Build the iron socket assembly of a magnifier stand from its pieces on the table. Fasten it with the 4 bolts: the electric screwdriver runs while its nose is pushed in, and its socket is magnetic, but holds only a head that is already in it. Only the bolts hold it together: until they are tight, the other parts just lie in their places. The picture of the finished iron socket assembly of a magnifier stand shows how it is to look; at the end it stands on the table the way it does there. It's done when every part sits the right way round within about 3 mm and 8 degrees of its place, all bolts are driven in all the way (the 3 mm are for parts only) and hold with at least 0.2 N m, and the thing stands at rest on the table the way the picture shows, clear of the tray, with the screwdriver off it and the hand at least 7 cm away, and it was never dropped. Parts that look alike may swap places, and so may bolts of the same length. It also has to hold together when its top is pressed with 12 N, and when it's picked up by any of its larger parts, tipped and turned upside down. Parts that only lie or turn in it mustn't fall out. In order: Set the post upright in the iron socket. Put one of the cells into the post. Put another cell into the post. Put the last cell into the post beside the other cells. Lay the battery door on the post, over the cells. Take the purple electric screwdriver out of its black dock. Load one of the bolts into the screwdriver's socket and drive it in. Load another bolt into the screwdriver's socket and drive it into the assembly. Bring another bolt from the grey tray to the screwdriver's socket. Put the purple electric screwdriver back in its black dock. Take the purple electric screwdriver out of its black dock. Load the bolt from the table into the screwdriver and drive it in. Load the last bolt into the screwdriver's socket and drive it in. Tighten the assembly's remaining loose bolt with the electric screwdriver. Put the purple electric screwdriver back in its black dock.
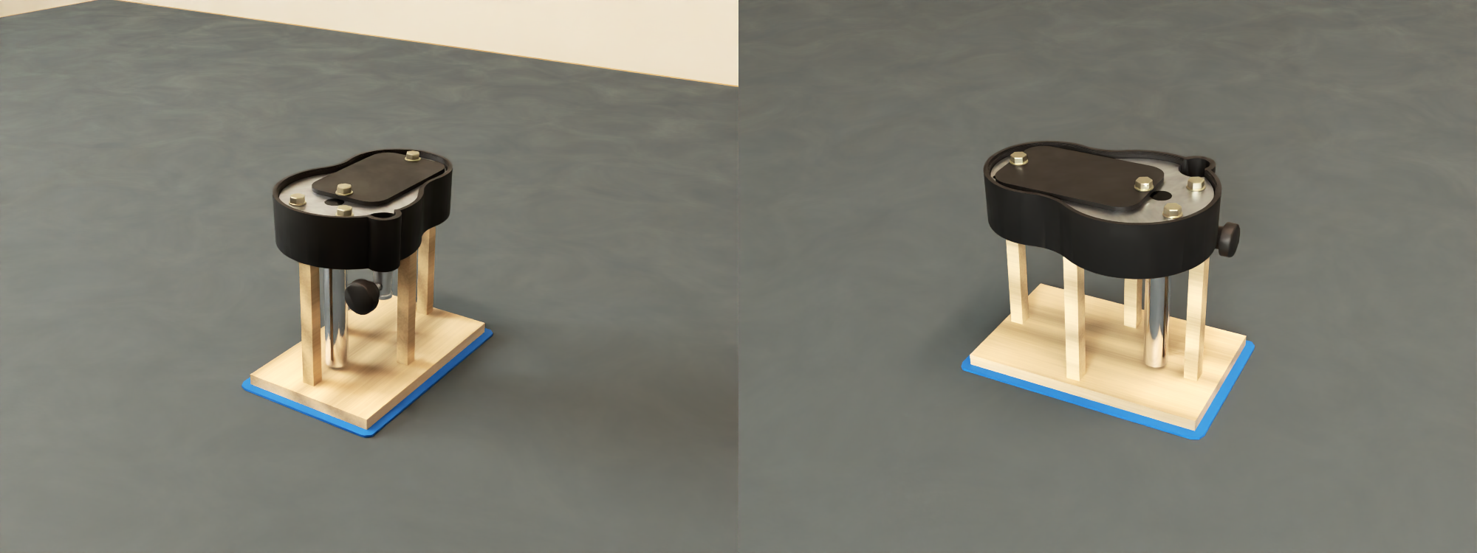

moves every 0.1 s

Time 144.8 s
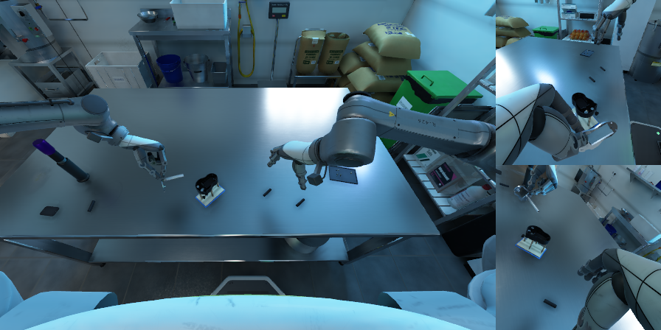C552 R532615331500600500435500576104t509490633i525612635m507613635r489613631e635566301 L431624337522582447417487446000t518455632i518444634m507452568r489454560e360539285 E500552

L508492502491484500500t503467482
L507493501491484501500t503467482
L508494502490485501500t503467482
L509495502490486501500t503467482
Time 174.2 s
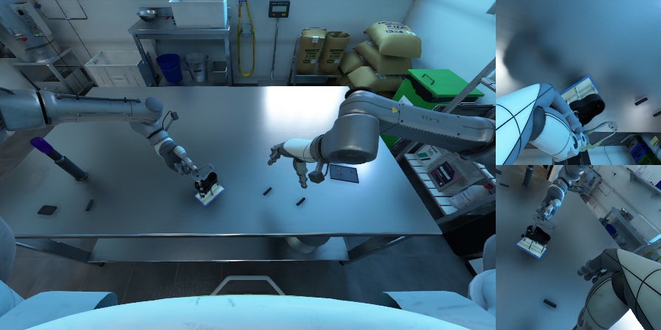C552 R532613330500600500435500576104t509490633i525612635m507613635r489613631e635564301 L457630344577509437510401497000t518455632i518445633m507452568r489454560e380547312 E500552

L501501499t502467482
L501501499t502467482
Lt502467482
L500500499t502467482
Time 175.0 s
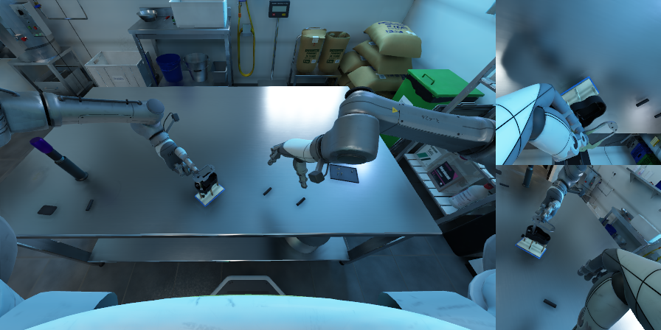C552 R532613330500600500435500576104t509490633i525612635m507613635r489613631e635564301 L457631344577509437510401497000t518455632i518445633m507452568r489454560e380548312 E500552

Lt502467482
Lt502467482
Lt502467482
Lt502467482
Lt502467482
Lt502467482
Lt502467482
Lt502467482
Lt502467482
Lt502467482
Lt502467482
Lt502467482
Lt502467482
Lt502467482
Lt502467482
Lt502467482
Lt502467482
Lt502467482
Lt502467482
Lt502467482
Lt502467482
Lt502467482
Lt502467482
Lt502467482
Lt502467482
Lt502467482
Lt502467482
Lt502467482
Lt502467482
Lt502467482
Lt502467482
Lt502467482
Lt502467482
Lt502467482
Lt502467482
Lt502467482
Lt502467482
Lt502467482
Lt502467482
Lt502467482
Lt502467482
Lt502467482
Lt502467482
Lt502467482
Lt502467482
Lt502467482
Lt502467482
Lt502467482
Lt502467482
Lt502467482
Lt502467482
L500500499t502467482
L500502499t502467482
L500504499501501500500t502467482
L500505499502502501500t502467482
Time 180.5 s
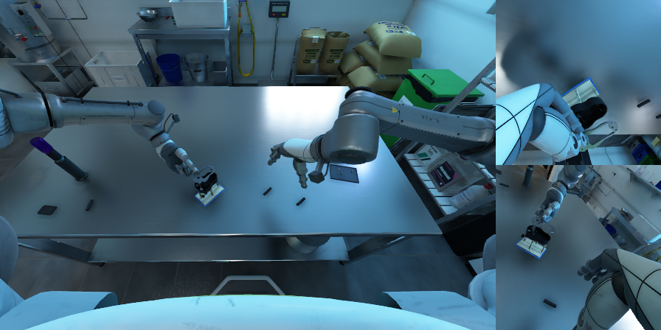C552 R532613330500600500435500576104t509490633i525612635m507613635r489613631e635564301 L457632344577510437510401496000t518455632i518445633m507452568r489454560e381549312 E500552

L500506499503503503500t502467482
L501507500505504505500t502467482
L502507500506505506500t502467482
L502506500506505505500t502467482
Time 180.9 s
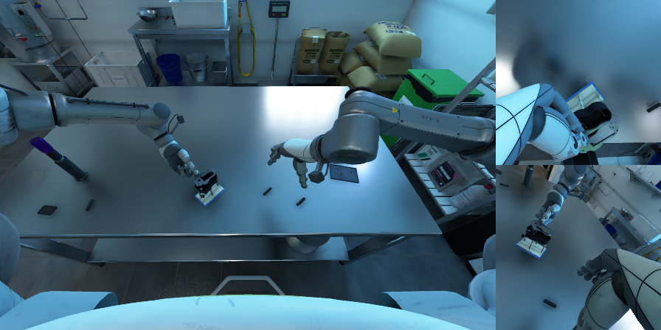C552 R532613330500600500435500576104t509490633i525612635m507613635r489613631e635564301 L457636344571520433516402489000t518455632i518444633m507452568r489454560e383548314 E500552

L502506500504504504500t502467482
L501505500503503504500t502467482
L500503500503502503500t502467482
L500502499502502502500t502468483i507531480
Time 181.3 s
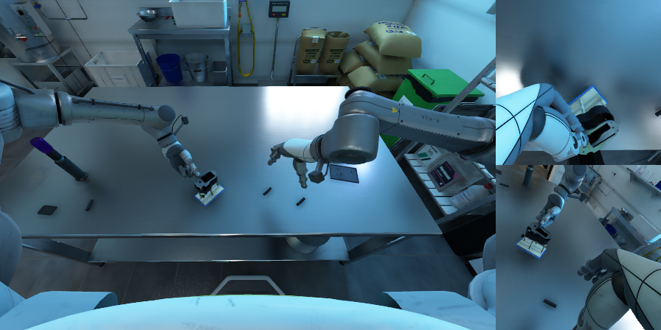C552 R532613330500600500435500576104t509490633i525612635m507613635r489613631e635564301 L457639344568526431520403484000t518455632i518444634m507452568r489454560e384548315 E500552

L500501499t500484493i503516492
L501499499t500500499i500499500
L501498499t500501500
L500497499
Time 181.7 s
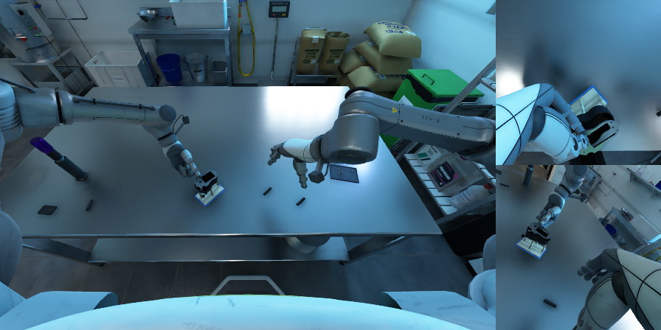C552 R532613330500600500435500576104t509490633i525612635m507613635r489613631e635564301 L458638344567527430521404483000t517458633i518442634m507452568r489454560e385547316 E500552

L499498500t500501500i499500500
L497499501t500499500
L496499502i500501499
L495499503e503500503
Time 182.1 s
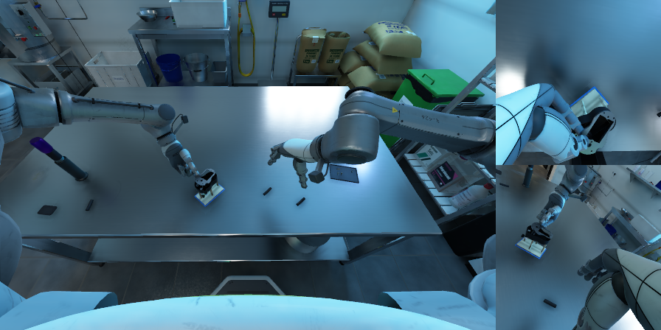C552 R532613330500600500435500576104t509490633i525612635m507613635r489613631e635564301 L456638345567526430520404483000t517458633i518441634m507452568r489454560e385547316 E500552

L496499503
Lt500499499i500503499
Li501504499
hold
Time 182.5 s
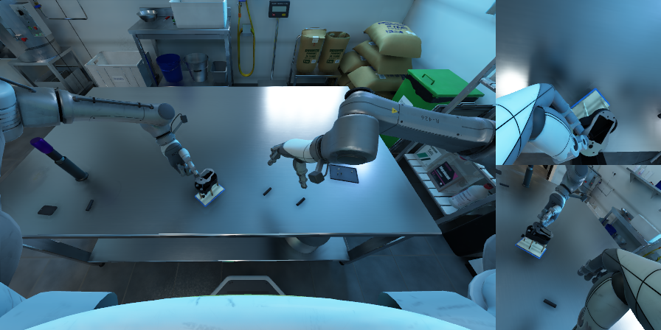C552 R532613330500600500435500576104t509490633i525612635m507613635r489613631e635564301 L455639346567526430520404483000t517457632i518441634m507452568r489454560e385547316 E500552

Lt499503501i500498500m499501512r500503511
Lt499497500i500503499m499501510r500503509
Lt500491498i501509497m500500505r500501504
Lt501485494i502515494m500500497r500500497
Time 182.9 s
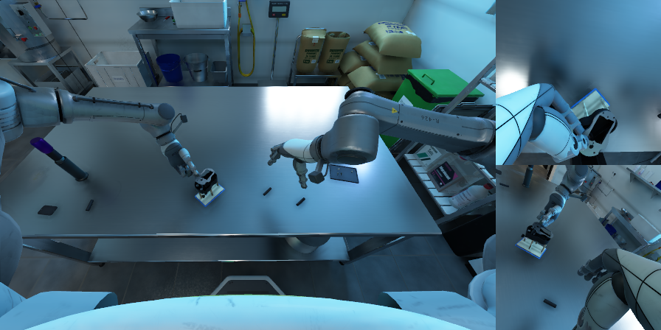C552 R532613330500600500435500576104t509490633i525612635m507613635r489613631e635564301 L455638346567526430520404483000t517457633i518441634m507453577r489456568e385547316 E500552

Lt500488495i502512495
Lt500493497i501508497m500500497r500499497
Lt500496499i501505498m500500497r500499497
Lt499498500i500503499m500500497r500499497
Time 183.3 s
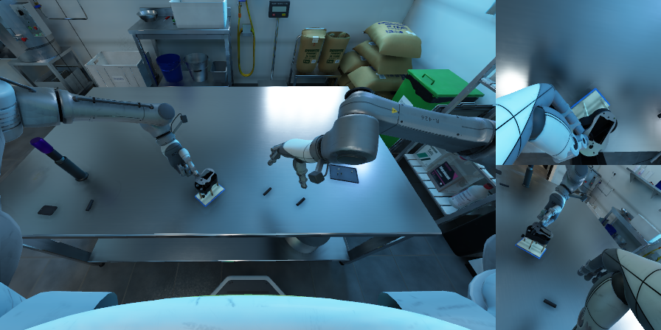C552 R532613330500600500435500576104t509490633i525612635m507613635r489613631e635564301 L455638346567526430520404483000t517457633i518442634m507453573r489455563e385547316 E500552

Lt499499500i500502500m500500497
Lt499499500i500501500r500499499
Lt499500500i500501500m500499500r500499501
Lt499500500i500500499m500500502r500500502
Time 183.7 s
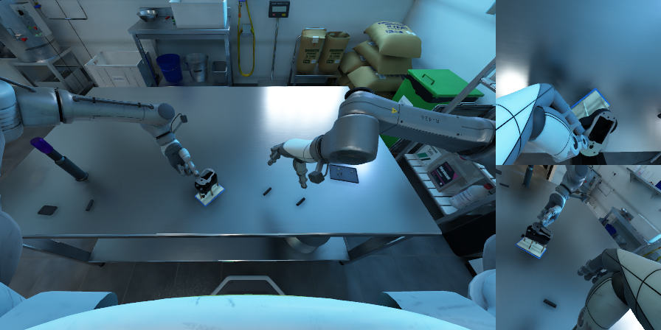C552 R532613330500600500435500576104t509490633i525612635m507613635r489613631e635564301 L455638346567526430520404483000t517458633i518441635m507452571r489454563e385547316 E500552

L498499501t499501500i500499500m500500503r500501503
L496498503
L494494504m500500499r500500499
L492490505502500500500t500502501i500498501m500501507r500501507
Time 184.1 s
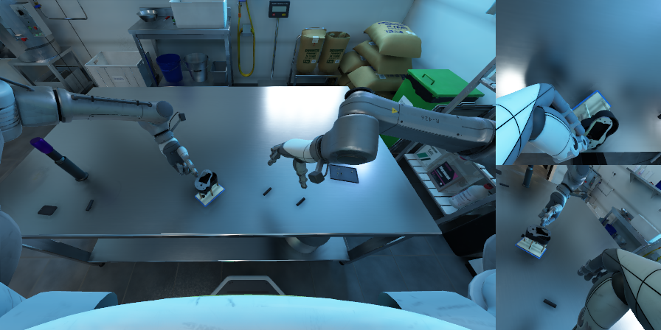C552 R532613330500600500435500576104t509490633i525612635m507613635r489613631e635564301 L453637348567527431520404483000t517459633i518440635m507452573r489455564e385547316 E500552

L494486504506501499500t500498500i500501500r500501506
L498485502510503499500t500490497i501509497m500500503r500500503
L502487499516505499500t500501500i500499500m500499502r500500502
L505490497522506499500i499497501
